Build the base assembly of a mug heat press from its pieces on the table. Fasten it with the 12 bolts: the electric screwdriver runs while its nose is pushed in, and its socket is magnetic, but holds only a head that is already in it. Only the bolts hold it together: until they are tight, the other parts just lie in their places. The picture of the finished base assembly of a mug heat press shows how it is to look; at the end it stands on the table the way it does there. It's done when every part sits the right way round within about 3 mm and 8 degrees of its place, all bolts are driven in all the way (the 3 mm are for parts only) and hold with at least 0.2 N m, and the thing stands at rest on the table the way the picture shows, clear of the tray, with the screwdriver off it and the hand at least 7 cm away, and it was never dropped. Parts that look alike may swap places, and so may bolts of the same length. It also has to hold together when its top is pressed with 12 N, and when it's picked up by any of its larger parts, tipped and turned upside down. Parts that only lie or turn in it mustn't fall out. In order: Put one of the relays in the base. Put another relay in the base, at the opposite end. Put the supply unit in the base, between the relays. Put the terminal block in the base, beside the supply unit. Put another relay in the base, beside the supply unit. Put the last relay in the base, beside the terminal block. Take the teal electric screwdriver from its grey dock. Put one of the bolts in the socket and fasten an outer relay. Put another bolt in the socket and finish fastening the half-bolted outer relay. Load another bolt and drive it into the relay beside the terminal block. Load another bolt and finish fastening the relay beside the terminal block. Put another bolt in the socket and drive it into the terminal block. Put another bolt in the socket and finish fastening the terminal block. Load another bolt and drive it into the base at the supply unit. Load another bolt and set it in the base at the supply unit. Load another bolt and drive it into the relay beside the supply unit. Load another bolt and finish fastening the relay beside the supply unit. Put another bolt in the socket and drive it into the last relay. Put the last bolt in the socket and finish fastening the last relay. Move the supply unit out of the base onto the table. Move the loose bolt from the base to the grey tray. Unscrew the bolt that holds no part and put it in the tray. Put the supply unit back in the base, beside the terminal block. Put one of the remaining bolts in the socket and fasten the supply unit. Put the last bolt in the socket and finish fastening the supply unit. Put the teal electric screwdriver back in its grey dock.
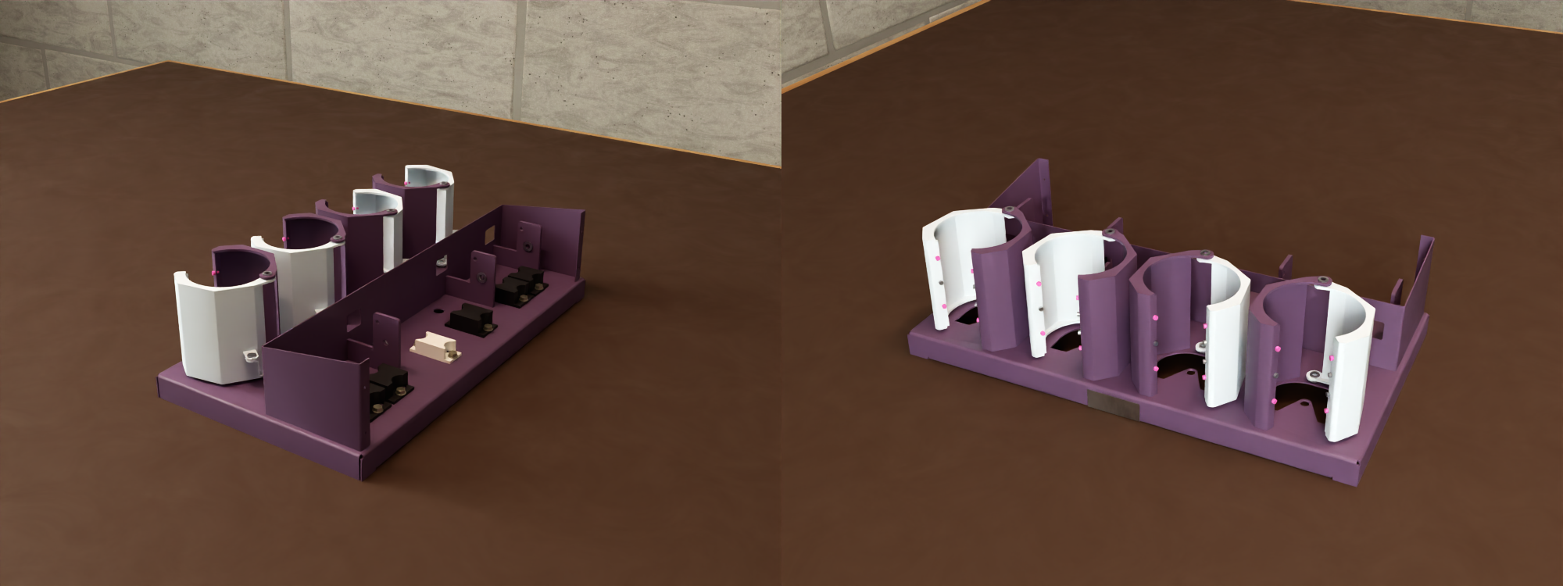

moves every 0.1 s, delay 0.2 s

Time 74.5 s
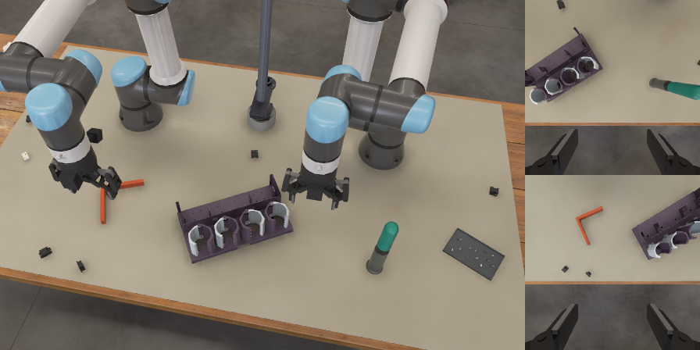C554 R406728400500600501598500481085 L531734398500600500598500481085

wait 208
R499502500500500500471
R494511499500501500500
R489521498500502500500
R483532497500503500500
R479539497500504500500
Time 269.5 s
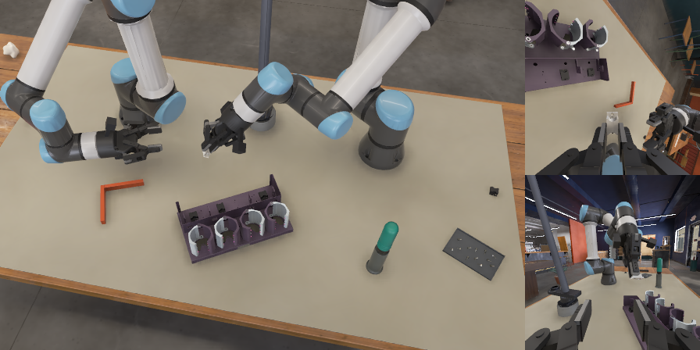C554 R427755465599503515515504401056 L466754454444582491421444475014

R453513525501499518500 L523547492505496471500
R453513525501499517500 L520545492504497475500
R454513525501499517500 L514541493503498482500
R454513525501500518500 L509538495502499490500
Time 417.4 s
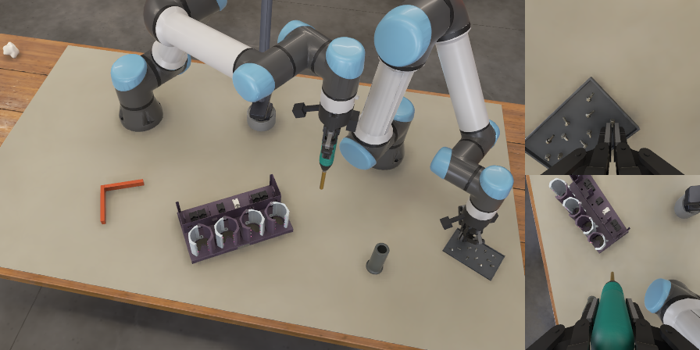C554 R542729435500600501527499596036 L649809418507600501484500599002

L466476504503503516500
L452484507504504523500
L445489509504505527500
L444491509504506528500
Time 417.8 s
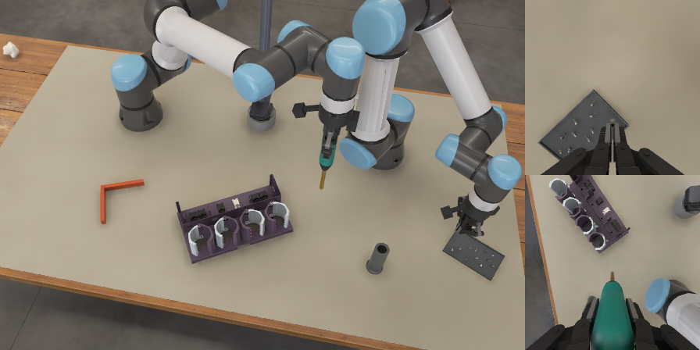C554 R542729435500600501527499596036 L641798419495600503487496599002

L444490509503505529500
L445490510503504529500
L444489510502504529500
L445489509502504529500
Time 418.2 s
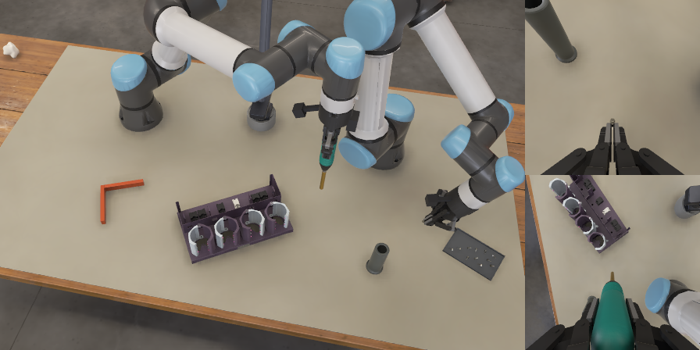C554 R542729435500600501527499596036 L617794423459591510498488599002

L445488508501504529500
L443488508501504530500
L443488509500503530500
L444488509500502529500
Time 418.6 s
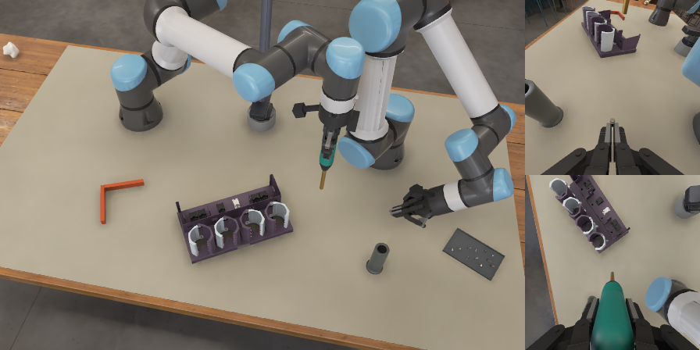C554 R542729435500600501527499596036 L593789427427567516510487599002

L446488508500501528500
L447489508500500528500
L455491507499499525500
L463492506499499520500
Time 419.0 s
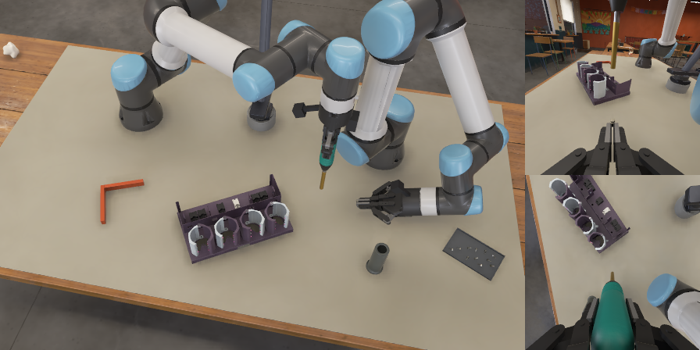C554 R542729435500600501527499596036 L568784431407532520519493598002

L473495504500499514500
L483497503500499508500
L488499502
L489500502500500501500
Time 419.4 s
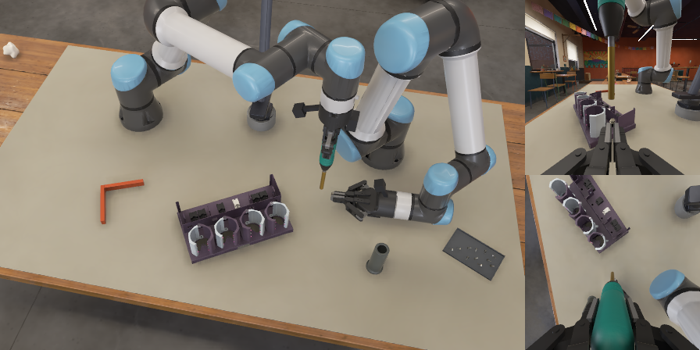C554 R542729435500600501527499596036 L552781434402504519519500598002

L490500502
L491500502
L494500501
L497500500
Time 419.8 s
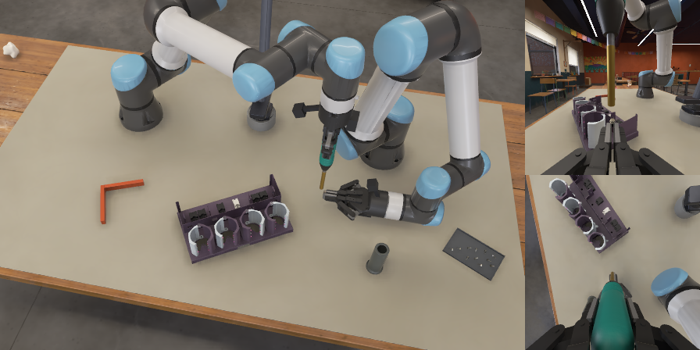C554 R542729435500600501527499596036 L547780435402501519519500598002

hold
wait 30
R500500500
R501504500
R502507500
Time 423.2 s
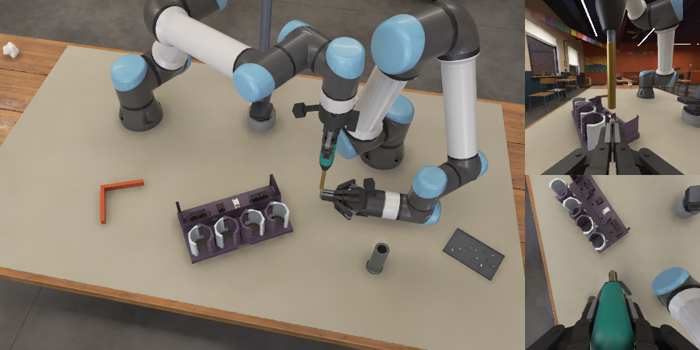C554 R542729435500600501527499596036 L545780435402501519519500598002

R502506500
R501504500
R500502500
R500501500
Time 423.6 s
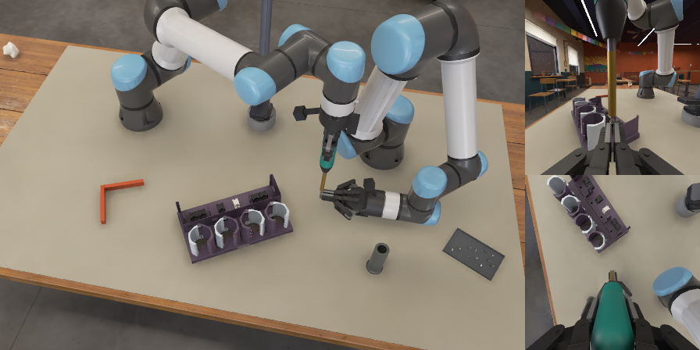C554 R542732435500600501527499596036 L545780435402501519519500598002

R500500500
R501500500
R502500500
R502500500
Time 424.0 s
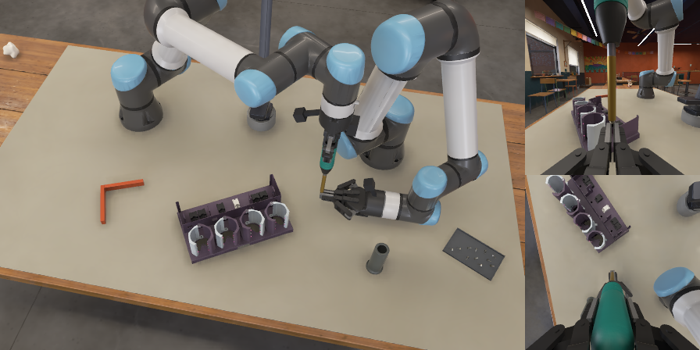C554 R543733435500600501527499596036 L545780435402501519519500598002

R502499500500500500500
R502499499
hold
R500499500
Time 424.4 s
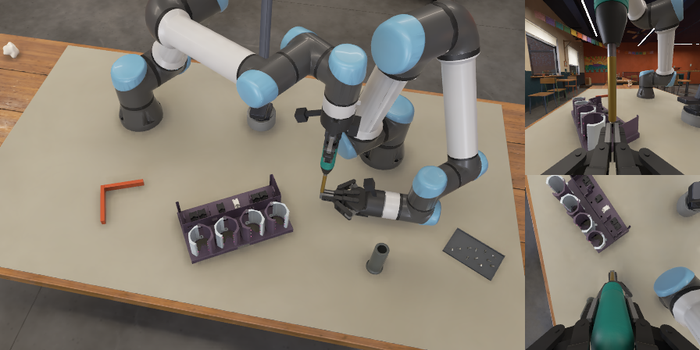C554 R543733435499600501527499596036 L545780435402501519519500598002

hold
hold
hold
hold
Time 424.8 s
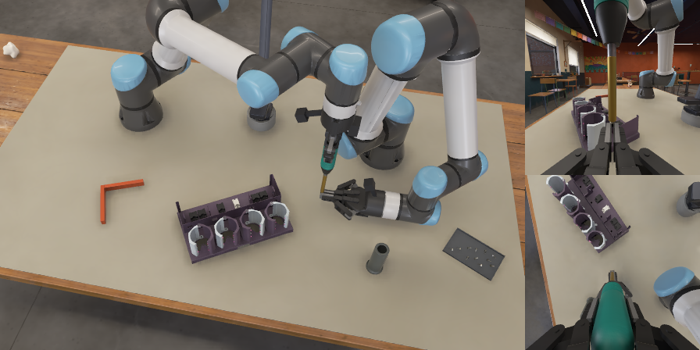C554 R543733435499600501527499596036 L545780435402501519519500598002

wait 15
L500500500500500501508
R500498500
R499497500
R500496500 L499500500
R501497500
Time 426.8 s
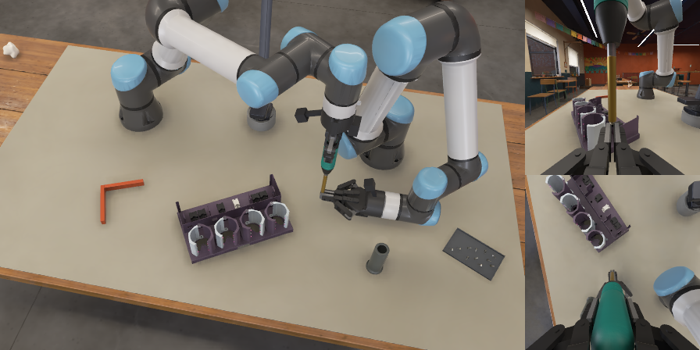C554 R543733435499600501527499596036 L545780435402500519519501598003

R502498500
R502499500
R501501500
R500502499
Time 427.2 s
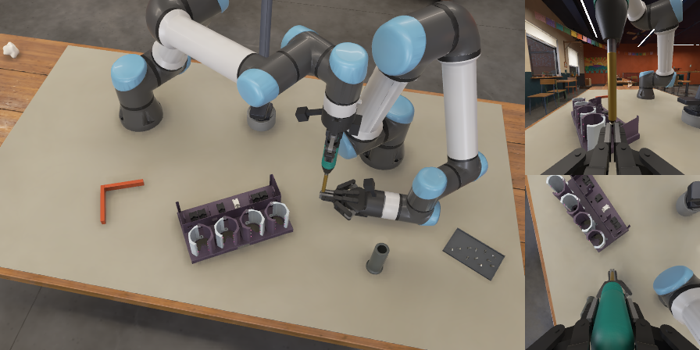C554 R544732435499600501527499596036 L545781435402500519519501598003

R500502499
R499501500
R498499501
R497498501500501500500
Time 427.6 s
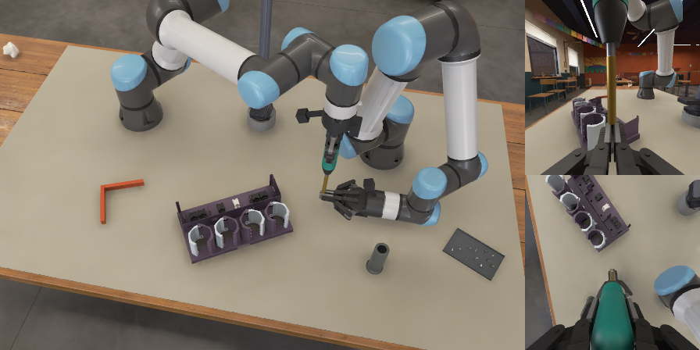C554 R544733435499600501527499596036 L545781435402500519519501598003

R498500501500509500500
R498501500500520500500
R498501500500531500500
R499500499501540500500 L500500500500500501500
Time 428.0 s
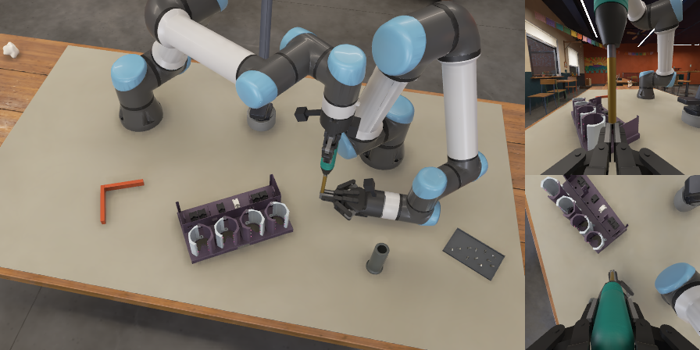C554 R543733435500600501537500593036 L545781435402500519519501598003

R501500499501543500500
R501500500500544500500
R501500501500544500500
R500500501500542500500
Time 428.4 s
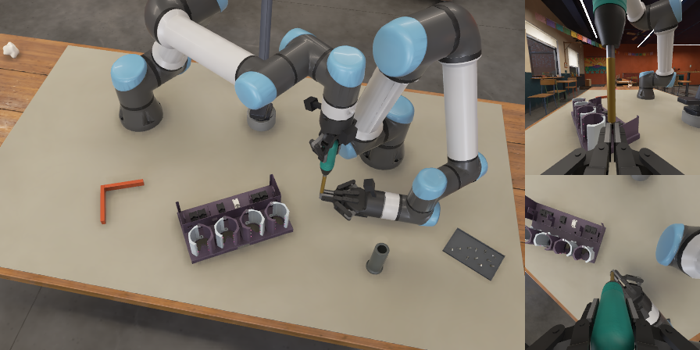C554 R543734435500600501582499557036 L545781435402499519519501598003

R499500501500530500500
R499500501500513500500
R499500500500487500500
R499499499500464500500
